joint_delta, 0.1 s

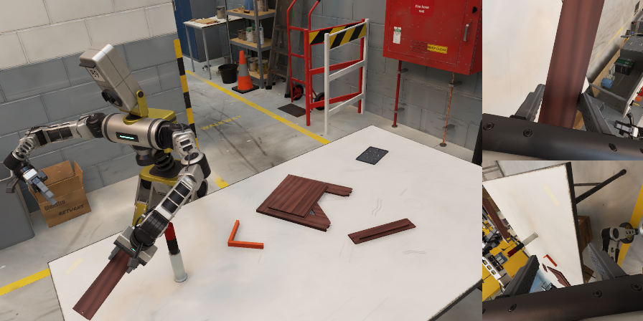R joints 73 67 -70 109 -57 63 55, 418 -156 181, 4 76 -65, -34 -60 -72, 80. L joints 96 50 -103 45 -38 81 2, 578 348 170, 18 -66 -73, 15 -71 68, 57. Torso joints 326. Base. Camera 1168 1166 982, -75 -45 -49, -46 88 -11

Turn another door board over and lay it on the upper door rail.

R468496508494556451516500 L508525514610540446657490
